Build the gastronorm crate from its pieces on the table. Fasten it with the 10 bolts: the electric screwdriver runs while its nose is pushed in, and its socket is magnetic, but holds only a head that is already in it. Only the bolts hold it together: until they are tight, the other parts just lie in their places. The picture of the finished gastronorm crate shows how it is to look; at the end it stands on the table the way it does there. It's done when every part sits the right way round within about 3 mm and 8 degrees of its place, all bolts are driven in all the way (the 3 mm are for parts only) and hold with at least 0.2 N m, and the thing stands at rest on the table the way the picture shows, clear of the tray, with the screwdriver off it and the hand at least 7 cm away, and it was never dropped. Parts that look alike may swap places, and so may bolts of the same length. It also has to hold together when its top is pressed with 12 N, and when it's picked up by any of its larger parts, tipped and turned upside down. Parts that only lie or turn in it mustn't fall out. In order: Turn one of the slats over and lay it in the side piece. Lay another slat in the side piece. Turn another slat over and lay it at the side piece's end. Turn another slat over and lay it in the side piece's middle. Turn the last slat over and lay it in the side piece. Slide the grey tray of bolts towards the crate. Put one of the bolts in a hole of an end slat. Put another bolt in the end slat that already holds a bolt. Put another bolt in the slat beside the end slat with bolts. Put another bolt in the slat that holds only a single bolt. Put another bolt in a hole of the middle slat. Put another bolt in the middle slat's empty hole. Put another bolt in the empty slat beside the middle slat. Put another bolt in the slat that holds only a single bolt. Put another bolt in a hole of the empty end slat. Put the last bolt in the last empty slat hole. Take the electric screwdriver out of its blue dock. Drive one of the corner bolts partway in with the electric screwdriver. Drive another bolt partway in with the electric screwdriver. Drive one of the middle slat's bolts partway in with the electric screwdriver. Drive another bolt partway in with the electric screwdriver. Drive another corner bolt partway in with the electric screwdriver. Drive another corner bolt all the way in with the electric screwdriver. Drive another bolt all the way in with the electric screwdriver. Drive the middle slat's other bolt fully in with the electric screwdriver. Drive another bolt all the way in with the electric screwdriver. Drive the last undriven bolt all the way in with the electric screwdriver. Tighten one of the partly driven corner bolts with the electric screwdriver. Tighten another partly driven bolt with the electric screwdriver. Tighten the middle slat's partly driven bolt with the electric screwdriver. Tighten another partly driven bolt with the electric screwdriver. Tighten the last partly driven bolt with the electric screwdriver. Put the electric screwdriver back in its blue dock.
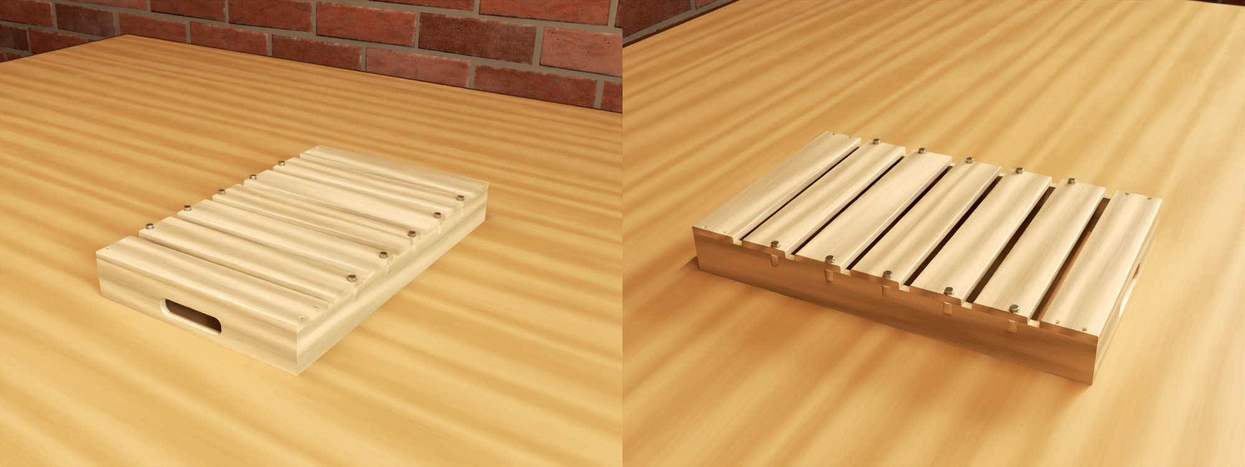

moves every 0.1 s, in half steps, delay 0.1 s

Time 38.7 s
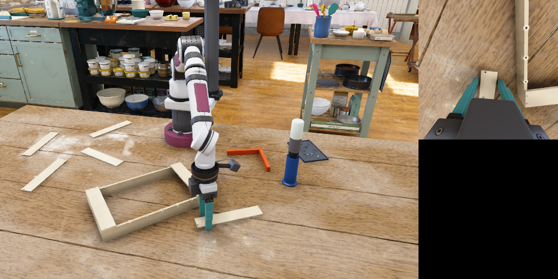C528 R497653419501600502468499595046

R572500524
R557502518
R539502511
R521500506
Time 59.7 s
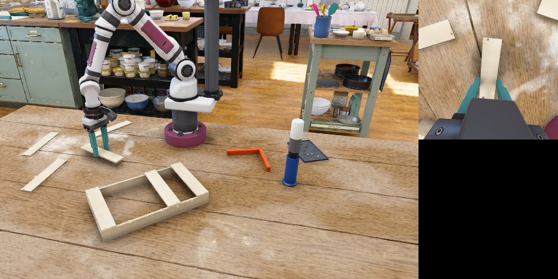C528 R402647500501600500554500584036

R554464412499518497500
R556472408497518497500
R559478405496516499500
R561484406496516499500
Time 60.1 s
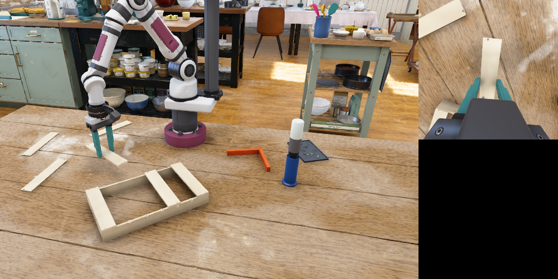C528 R412639482501600501564499577036

R561488406497516497500
R560490403497516497500
R560494401498516499500
R560498401496518499500
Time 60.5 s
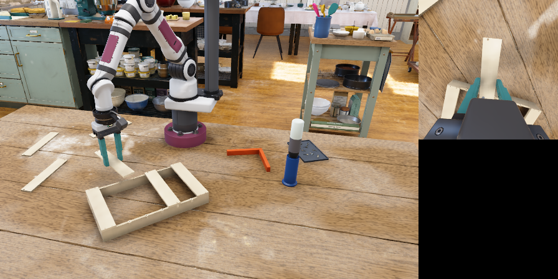C528 R424636462501600500572499569036

R561504404496518499500
R559512405496518499500
R554518412496518499500
R543524429496516499500
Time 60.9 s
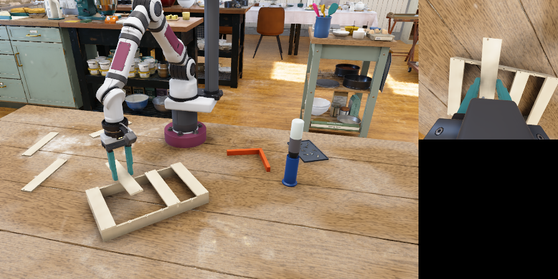C528 R436637442501600500580499560036

R532528452496512499500
R517528474
R506524490
R501518498
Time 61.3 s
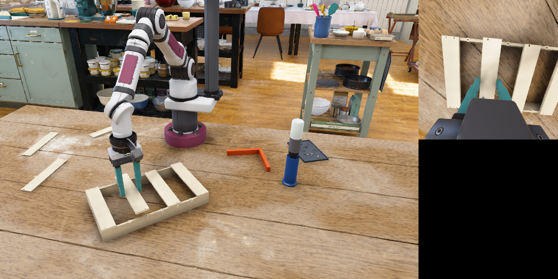C528 R443642432501600499585499553036

R499512502
hold
hold
hold
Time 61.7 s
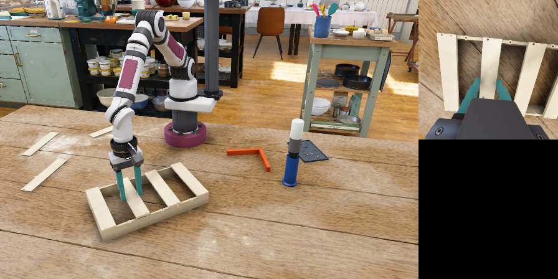C528 R443645431501600498585500553036

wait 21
R501502498
hold
R502502501501500498515
R502500501501500498507
R500500500
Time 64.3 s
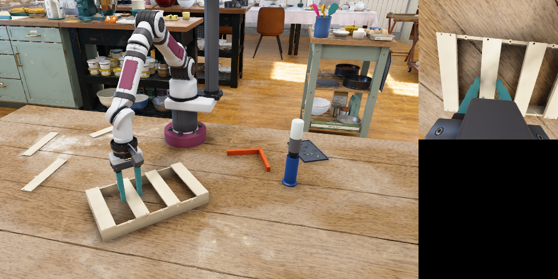C528 R443645431502600499585499553036

hold
hold
hold
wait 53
R499496502
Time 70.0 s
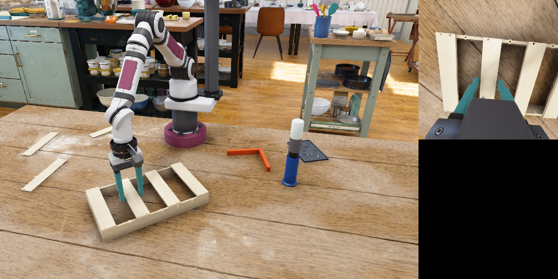C528 R443645431502600499585499553043

R497484503500502500500
R487472510500506500504
R464468527500514500500
R439470547500522500500
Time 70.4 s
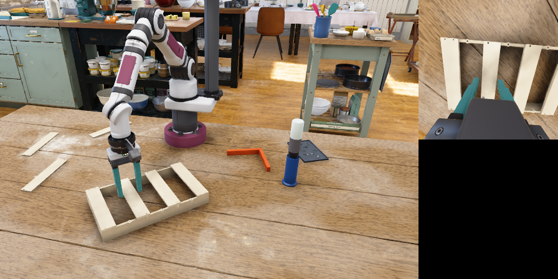C528 R441641433502600498587499550043

R422478557500524500500
R417484564502524501503
R415490570502522501500
R414496571502522501500
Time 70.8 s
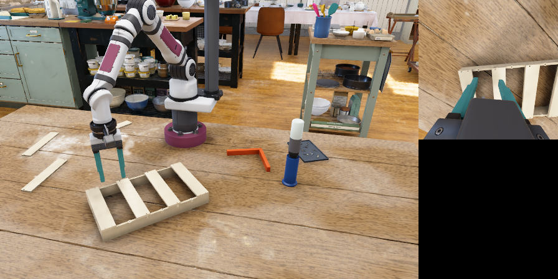C528 R425637444502600498594499535046

R416502570503522503500
R418506571503520503500
R416506572502520501500
R414506571502520501500
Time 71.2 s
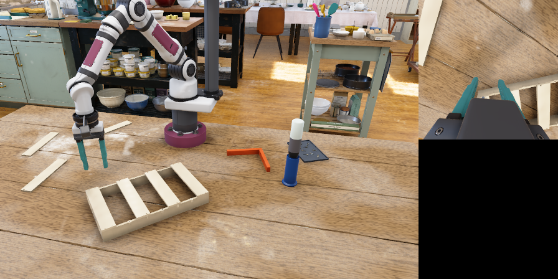C528 R407637458502600497598499521046

R415508570504520501500
R415512570503520503500
R415512570501520503500
R415516568501520503500
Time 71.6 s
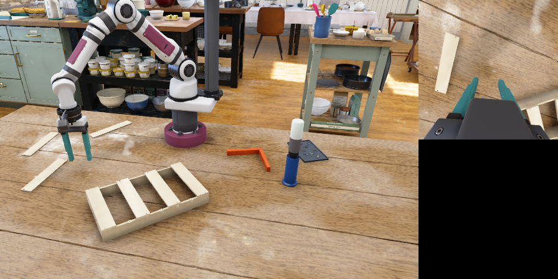C528 R390639472502600498600498506046

R416518566501520503500
R418524567503522503500
R421528564502524501500
R430534556502522501500
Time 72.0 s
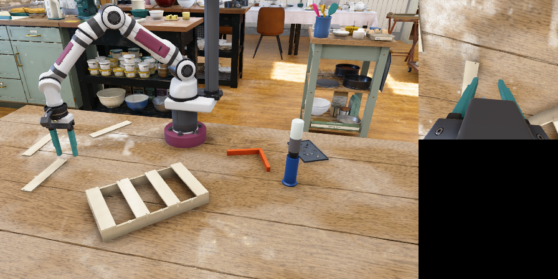C528 R373643486502600498600498491046

R452540539501516503500
R472540523501510503500
R486532509501504503500
R495526502
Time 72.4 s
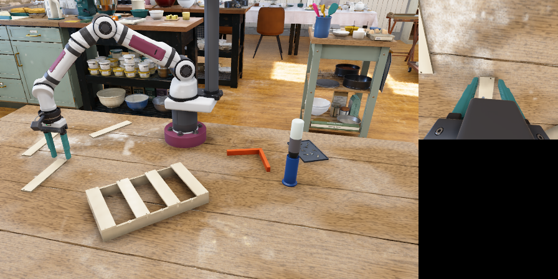C528 R364651493502600498598498480046

R498518499
R499512497
hold
hold
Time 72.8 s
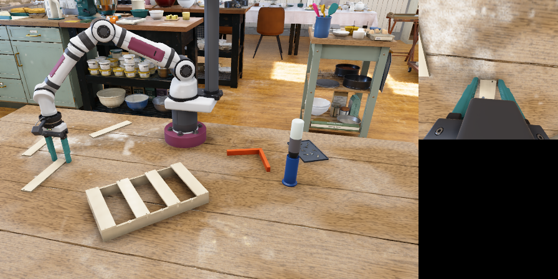C528 R363654493501600498598499480046

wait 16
R500500500500500500488
hold
hold
R500500500500500500496
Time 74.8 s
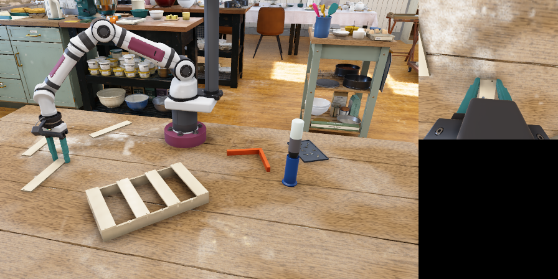C528 R363654493501600498598499480037

R500496500
R500482500
R500464500504498501500
R499438497514494503500
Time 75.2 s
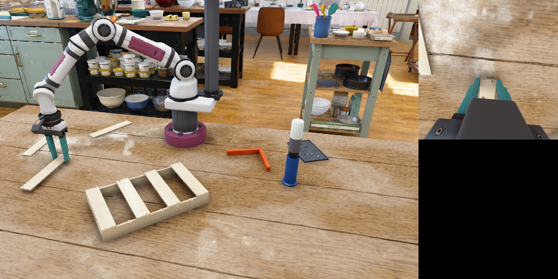C528 R363652493500600498598499481037

R495418491527490508500
R489408489539486511500
R485408488548482515500
R481412484554480517500
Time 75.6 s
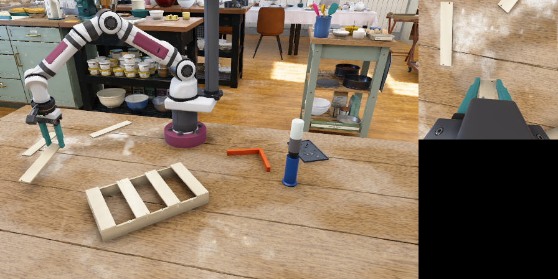C528 R362636492494598518599508490037

R479420477557478518500
R480430475559478519500
R481438473561476520500
R481444473561476520500
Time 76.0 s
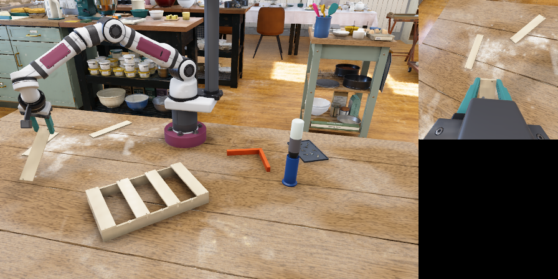C528 R358621489477582552597520512037

R481450473561476520500
R481456473560476522500
R481460473560476522500
R478466474563476520500
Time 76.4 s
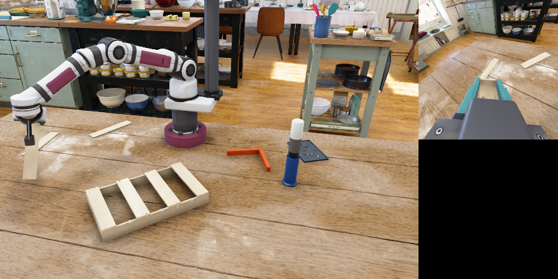C528 R353611485457551575590522537037

R478474474563476520500
R480484475563474520500
R482490476561474520500
R483498478559476519500
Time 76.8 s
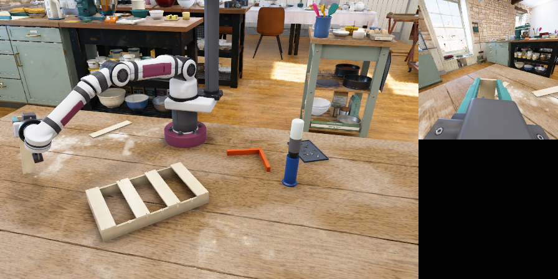C528 R348605482439510579579513560037

R488508482554478517500
R492520488539484511500
R499526491521492506500
R517524485
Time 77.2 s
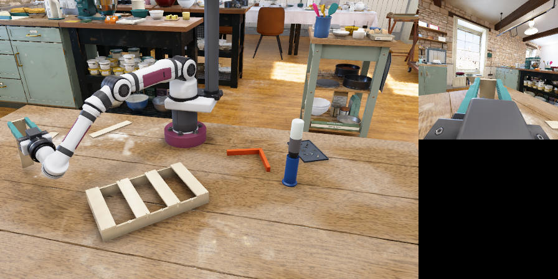C528 R345607480430479568570498571037

R535518471500498500500
R552520454494500493500
R564524441485500483500
R565530438475500471500
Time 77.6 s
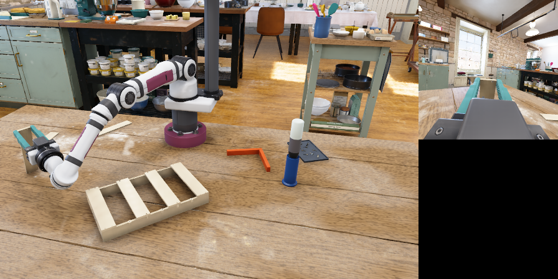C528 R353611472429482568569498572037

R562532441463500462500
R553534448457500455500
R545536456454500452500
R539538462455500450500
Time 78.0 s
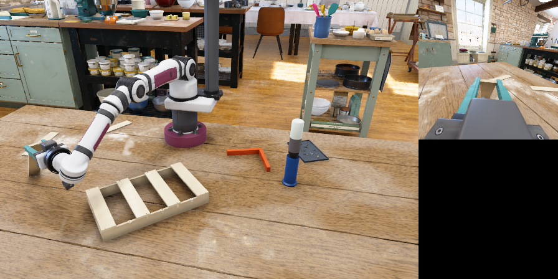C528 R366619460428518567568497573037

R535540465453500449500
R533542470453500449500
R530544473453500449500
R527546476453502449500
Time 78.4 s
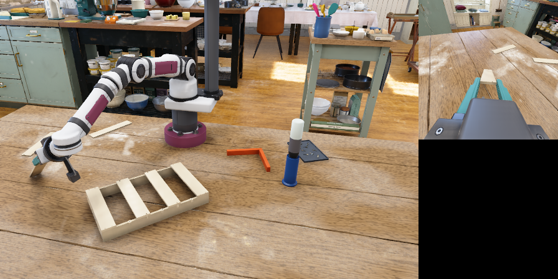C528 R375627452442560555567497574037

R524548477451502449500
R523552481451500449500
R519556484453500449500
R518562486455500450507
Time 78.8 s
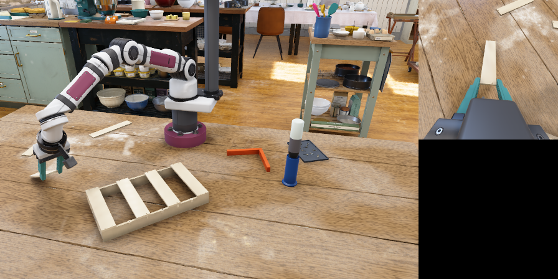C528 R382637446469590530567499574037

R515564489458500453505
R510564491465500463500
R504556495474500473500
R501538498485500483500
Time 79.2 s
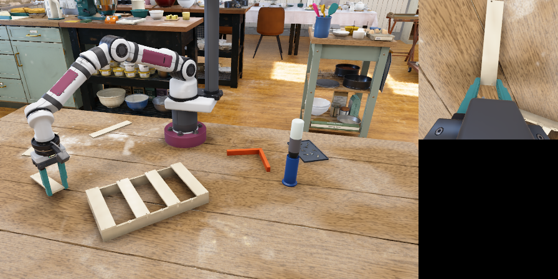C528 R385649442497600504567499574037

R499524502
R499514502
R499510502500500500515
R500506500500500500509
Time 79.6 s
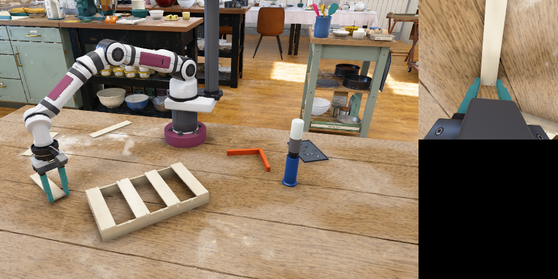C528 R385653442502600499567499574037

hold
hold
hold
hold
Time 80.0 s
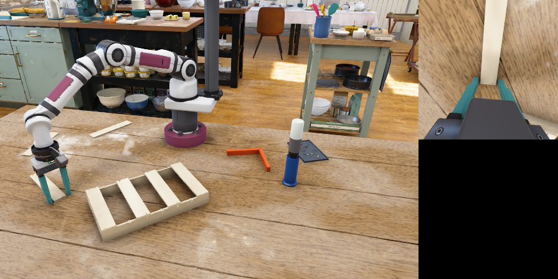C528 R385654442502600499567499574046

R499500504
R486500514
R470498527
R453496542
R443496551
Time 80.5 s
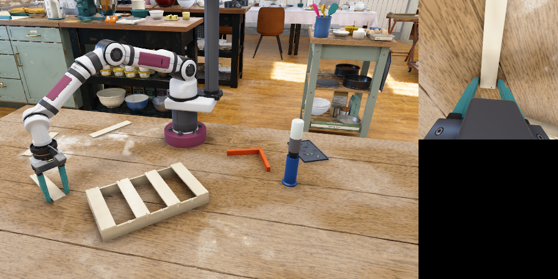C528 R382653445502600499567499574046

R443500553
R449502549
R465502535
R479502520
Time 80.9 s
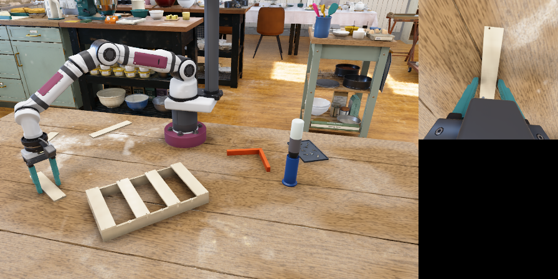C528 R371653455502600499567499574046

R491502507
R497502503
hold
hold
